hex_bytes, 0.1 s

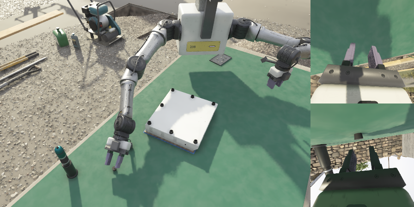R -186 825 469, -26 50 -83, 95 0 -31, 36. L 611 709 857, 0 100 -1, 93 0 38, 36. Base. Camera 878, 0 70 71, 100 1 0

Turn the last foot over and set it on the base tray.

84680082A8008008009E68008008008008008009CF800800800
